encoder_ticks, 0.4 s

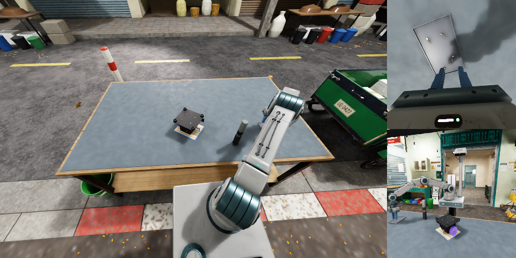R joints 41 66 -1 56 2 57 -32, 577 -453 51, 3 -1 -100, 19 98 0, 33. Torso joints 511. Base. Camera -1 142 756, 62 -6 -78, -10 -99 0
2517,2795,2040,2680,2070,2698,1689,33,511,0,0,2048

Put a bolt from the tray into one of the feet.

2533,2832,2040,2623,2069,2714,1676,33,511,0,0,2048
